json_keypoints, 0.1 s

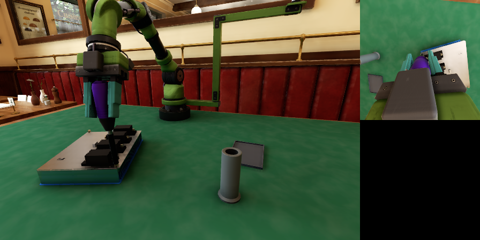R 565 107 186, 34 10 -94, 28 -96 -1, 41. Camera 831 410 283, -86 -40 -31, -40 91 -4
{"arm": {"points": [525.2, 94.7, 298.7, 556.9, 136.3, 186.5, 574.0, 78.0, 186.2]}}

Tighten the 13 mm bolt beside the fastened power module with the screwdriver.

{"arm": {"points": [522.7, 96.1, 293.8, 562.1, 119.1, 182.4, 568.1, 98.8, 182.3]}}
